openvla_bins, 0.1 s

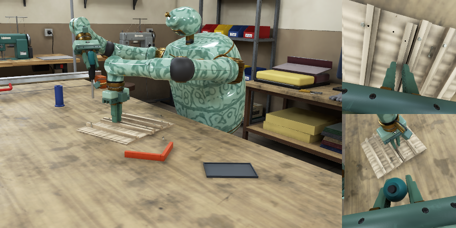R -346 -212 1557, 34 90 -26, -82 14 -56, 29. L -220 21 1430, -2 96 26, 56 -21 80, 14. Base. Camera 439, 2 -96 -26

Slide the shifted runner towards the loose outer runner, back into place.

128 128 128 128 128 128 3 128 129 129 128 128 128 33 128 128 128
